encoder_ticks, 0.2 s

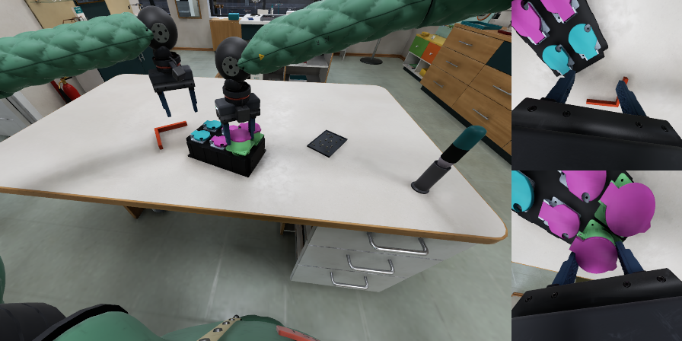R joints 118 17 -109 113 -69 70 58, 601 114 121, 0 1 -100, 50 -86 -1, 63. L joints 102 61 -89 117 99 -97 -95, 670 312 162, 0 0 -100, -48 88 0, 72. Torso joints 459. Base. Camera 142 13 459, 69 8 -72, 12 -99 0
3388,2240,808,3337,1262,2849,2712,63,3203,2747,1035,3380,3179,940,967,72,459,0,0,2048

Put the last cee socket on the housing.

3384,2239,806,3339,1256,2843,2714,53,3203,2747,1035,3380,3179,941,967,72,459,0,0,2048
